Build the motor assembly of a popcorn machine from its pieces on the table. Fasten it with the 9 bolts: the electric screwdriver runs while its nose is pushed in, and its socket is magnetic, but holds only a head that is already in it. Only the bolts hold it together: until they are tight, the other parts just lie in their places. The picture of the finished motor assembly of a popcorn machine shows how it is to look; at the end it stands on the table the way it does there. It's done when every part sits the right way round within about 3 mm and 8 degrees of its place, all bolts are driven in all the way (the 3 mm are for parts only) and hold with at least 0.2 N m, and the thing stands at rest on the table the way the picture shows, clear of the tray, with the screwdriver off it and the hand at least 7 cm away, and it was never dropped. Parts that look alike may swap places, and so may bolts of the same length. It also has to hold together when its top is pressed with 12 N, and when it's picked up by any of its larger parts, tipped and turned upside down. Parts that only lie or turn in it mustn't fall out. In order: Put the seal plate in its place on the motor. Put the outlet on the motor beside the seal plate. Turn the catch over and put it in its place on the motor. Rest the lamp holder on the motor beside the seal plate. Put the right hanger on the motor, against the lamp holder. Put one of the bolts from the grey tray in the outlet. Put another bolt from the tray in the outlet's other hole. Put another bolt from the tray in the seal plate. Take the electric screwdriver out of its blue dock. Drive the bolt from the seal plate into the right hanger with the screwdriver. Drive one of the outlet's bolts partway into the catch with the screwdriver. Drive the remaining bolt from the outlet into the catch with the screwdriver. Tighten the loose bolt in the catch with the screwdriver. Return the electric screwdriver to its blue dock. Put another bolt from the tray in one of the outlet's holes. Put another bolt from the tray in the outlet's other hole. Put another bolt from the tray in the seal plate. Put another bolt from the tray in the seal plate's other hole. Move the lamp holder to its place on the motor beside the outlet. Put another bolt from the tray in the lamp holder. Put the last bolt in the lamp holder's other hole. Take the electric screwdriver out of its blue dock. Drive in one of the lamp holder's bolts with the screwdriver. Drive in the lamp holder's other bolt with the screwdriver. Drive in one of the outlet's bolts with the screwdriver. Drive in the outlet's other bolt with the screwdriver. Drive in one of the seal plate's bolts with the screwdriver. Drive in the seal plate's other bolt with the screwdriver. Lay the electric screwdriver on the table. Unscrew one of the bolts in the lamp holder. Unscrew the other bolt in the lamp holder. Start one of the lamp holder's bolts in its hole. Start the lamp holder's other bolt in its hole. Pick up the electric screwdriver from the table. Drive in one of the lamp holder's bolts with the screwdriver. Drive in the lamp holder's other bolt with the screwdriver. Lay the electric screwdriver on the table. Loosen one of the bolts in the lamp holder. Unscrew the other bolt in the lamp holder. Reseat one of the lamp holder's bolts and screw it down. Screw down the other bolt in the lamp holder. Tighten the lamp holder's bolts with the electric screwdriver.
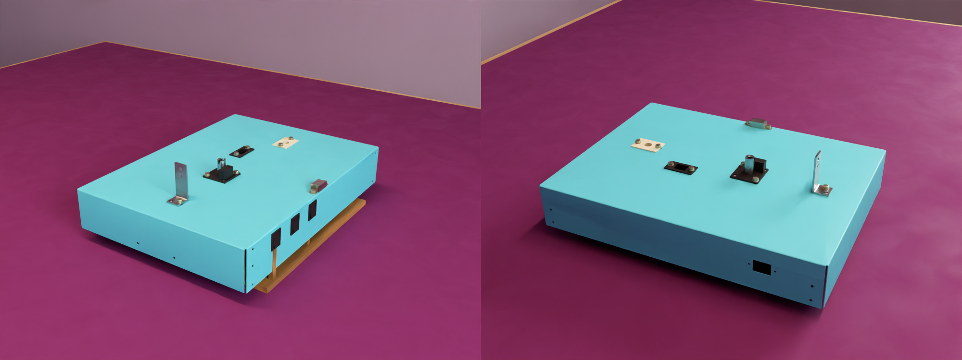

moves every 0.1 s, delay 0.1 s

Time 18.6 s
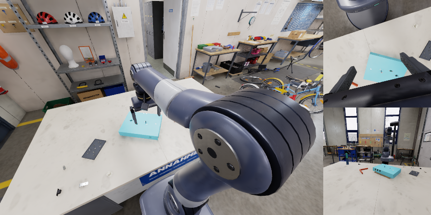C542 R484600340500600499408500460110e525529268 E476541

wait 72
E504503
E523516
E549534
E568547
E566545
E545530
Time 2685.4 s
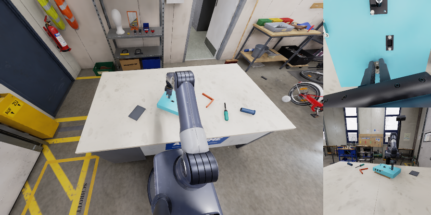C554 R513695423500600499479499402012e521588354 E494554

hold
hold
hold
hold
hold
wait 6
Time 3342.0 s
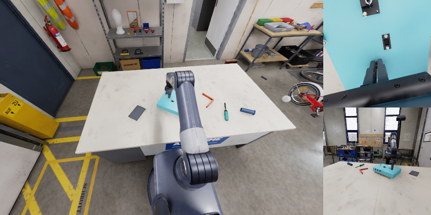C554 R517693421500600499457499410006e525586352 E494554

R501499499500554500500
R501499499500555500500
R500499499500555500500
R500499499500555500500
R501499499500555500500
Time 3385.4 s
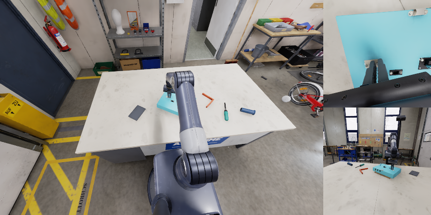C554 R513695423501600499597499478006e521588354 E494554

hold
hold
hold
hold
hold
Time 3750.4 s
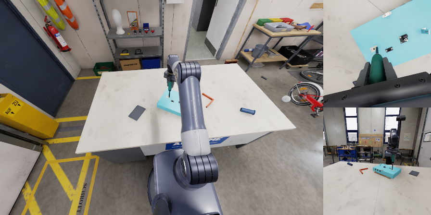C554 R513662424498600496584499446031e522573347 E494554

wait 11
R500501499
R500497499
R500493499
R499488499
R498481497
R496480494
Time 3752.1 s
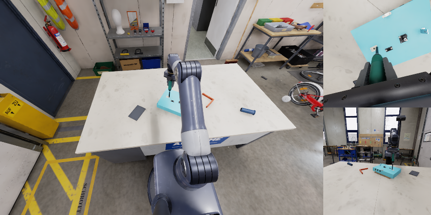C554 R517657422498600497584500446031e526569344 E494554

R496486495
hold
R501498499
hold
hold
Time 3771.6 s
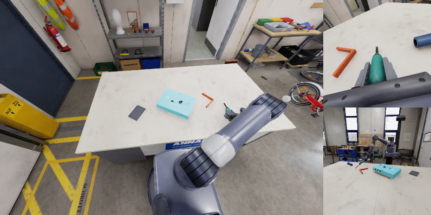C553 R643697384522545586597500475031e603593314 E494554

R499499499
R499501498
R499503497
R499504497
R499504497
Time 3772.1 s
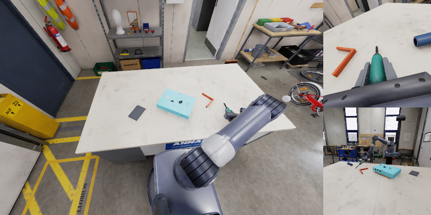C553 R643698383522544587597500475031e604594314 E494554

R499505497
R499505498498500501500
R499504498
R499504498499500500500
R499505498
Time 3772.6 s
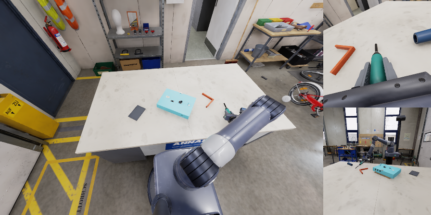C553 R643701382522545587597501475031e605596313 E494554

R499505498
R500505498
R500505498
R499505499
R499505499
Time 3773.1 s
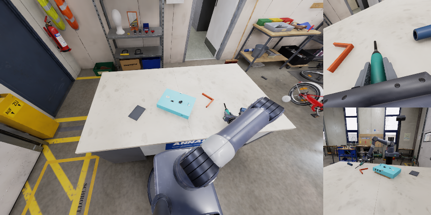C553 R643704381522545586597501475031e605599313 E494554

R499504499
R499503498
R499504498
R498504498
R498504498
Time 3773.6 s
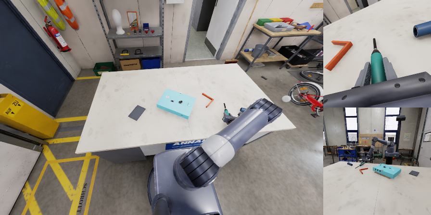C553 R643707381522545586597501475031e606600314 E494554

R498504498
R499504499
R499505499
R499505499
R499507499
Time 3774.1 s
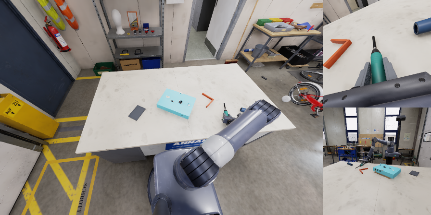C553 R642709380522545587597501476031e607603314 E494554

hold
R499499500500500500500
R499499500499500500500
hold
hold
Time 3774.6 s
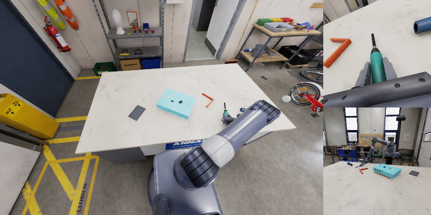C553 R642709380522545586597500476031e606603313 E494554

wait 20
R499500500500500500525
hold
hold
hold
hold
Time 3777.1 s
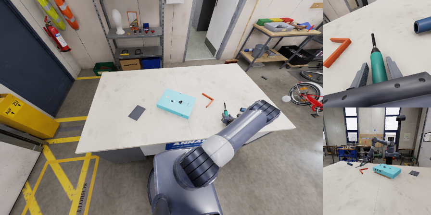C553 R642710380522545586597500475054e606603314 E494554

hold
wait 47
R498495499
R497485498
R497473496
R496463493
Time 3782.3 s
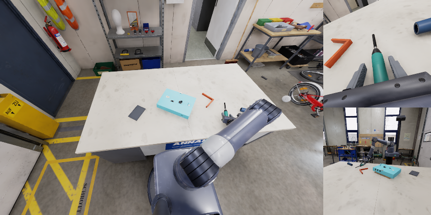C553 R642707380522545586597500475056e606600313 E494554

R492459493499498500504
R482460499497492499500
R470463505496486497500
R459470509494481496500
R454479512492478495500
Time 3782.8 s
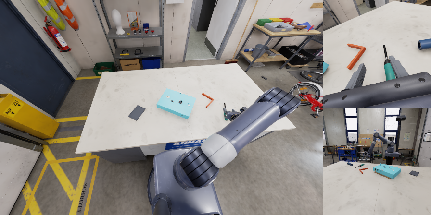C553 R631685379511549586599496490060e598576310 E494554

R452487514491476494500
R453492513491476493500
R455493511491476492505
R457493511491476491503
R460494511491476490500
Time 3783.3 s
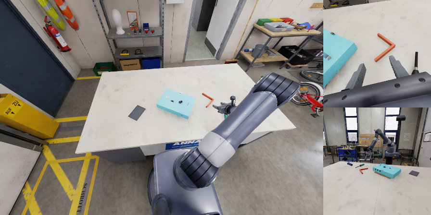C553 R606678386482564575592485535065e586566315 E494554

R463495510491477489500
R464496509492478488500
R464498508493478488500
R465498509493477487504
R468498508493478486500
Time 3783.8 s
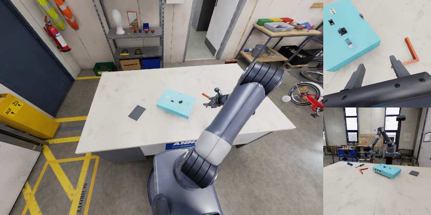C553 R585677391470580552564476573063e573561322 E494554

R467498508494478485497
R466498509495478485500
R467499510496478485500
R468499511496479485500
R468500511497479484500
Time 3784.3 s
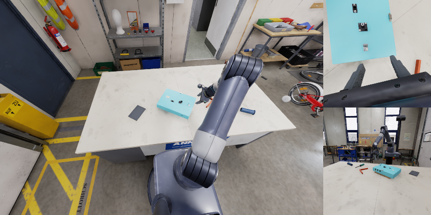C554 R568677396477592532520472594064e558558328 E494554

R468501511498478484500
R468501510499479484500
R467501510499479483500
R466501509500479484500
R465501510501478484500
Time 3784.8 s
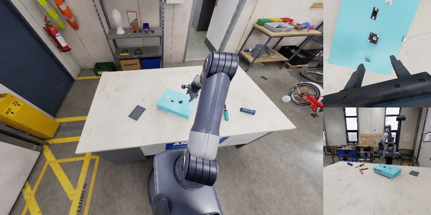C554 R548676407497597523472477593064e539557336 E494554

R464500512502478484500
R464500513503479485500
R462502514503479485500
R460504515504478485500
R459505515505478486500
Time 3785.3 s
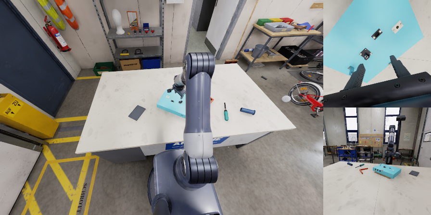C554 R530677413513595529435487575064e526559338 E494554

R458505515506479487500
R461505515506481488500
R470511511504485491500
R486520506502493496500
R498525501
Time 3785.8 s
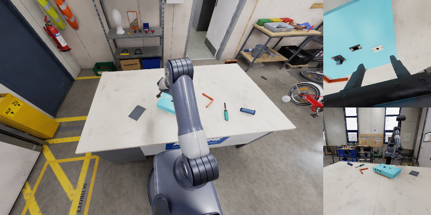C554 R508683422522587544410500544064e510569343 E494554

R501521500
R501515499
R501507499
hold
hold
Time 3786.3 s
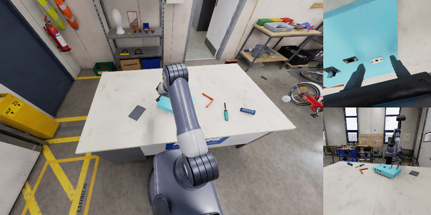C554 R508691422522587544410500544064e509574345 E494554

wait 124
R501498499
R501491498
R502481496499500501500
R507474489496500502500
R512470482493500504500
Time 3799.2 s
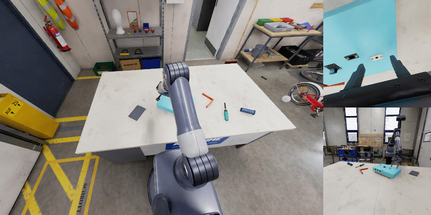C554 R509686421521588543410500544064e511567342 E494554

R517470474489500505500
R520471469487500506500
R520473469487500506500
R519475471488500506500
R516478474490500505500
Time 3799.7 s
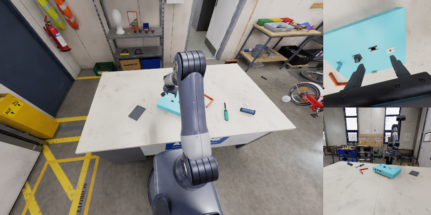C554 R518670406512596524410500544064e521552332 E494554

R513482478492500504500
R510486483493500503500
R508489487495500502500
R504494492
R502498497
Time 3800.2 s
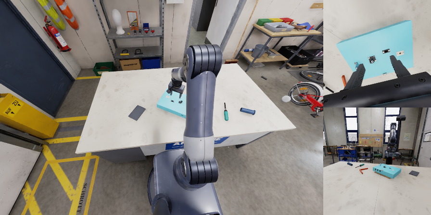C554 R524662397505599512410500543064e525547327 E494554

hold
hold
hold
hold
hold
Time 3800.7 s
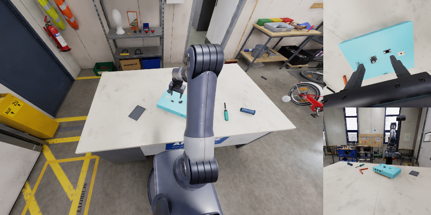C554 R524662397506599512410500543064e526547327 E494554

hold
hold
hold
hold
hold
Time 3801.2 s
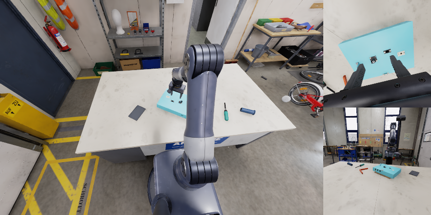C554 R524662397506599512410500543064e526547327 E494554

done
